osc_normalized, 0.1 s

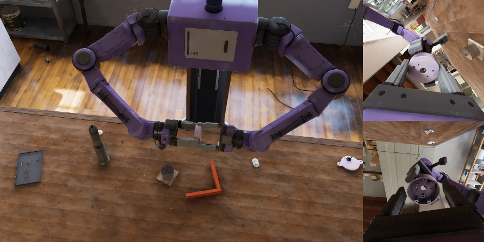R 450 -16 925, 1 100 1, -96 1 -26, 86. L 449 -3 925, 0 -100 1, 71 -1 -70, 68. Base. Camera 1173 28 1923, -61 -8 -79, -13 99 0

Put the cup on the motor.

[0.000, 0.000, 0.000, 0.000, 0.000, 0.000, -0.70, 0.000, 0.000, 0.000, 0.000, 0.000, 0.000, -0.31, 0.000, 0.000, 0.000]
